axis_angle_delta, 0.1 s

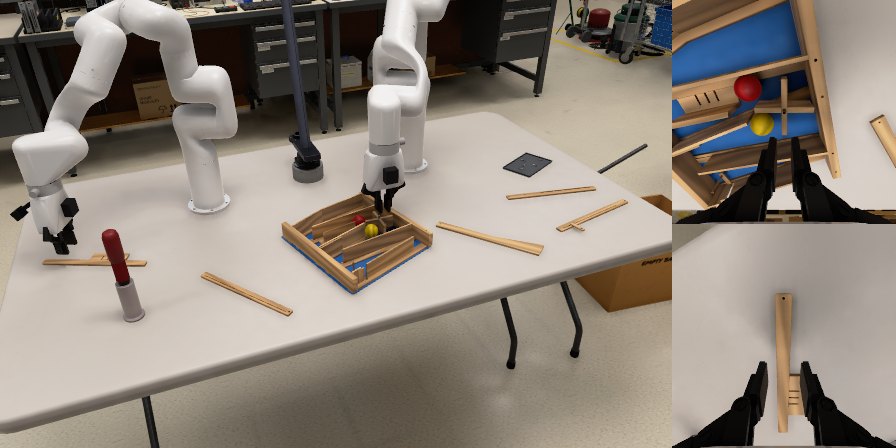R 227 -710 70, 0 0 -100, -92 39 0, 35. L 417 85 107, -1 0 -100, 1 100 0, 15. Camera 1566 -414 833, -81 26 -53, 33 94 -4

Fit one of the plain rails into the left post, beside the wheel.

right position: 0.0 0.0 0.0; rotation: -0.82 0.47 -0.32 0.1
left position: 0.0 0.0 1.8; rotation: 0.55 0.84 0.04 0.2
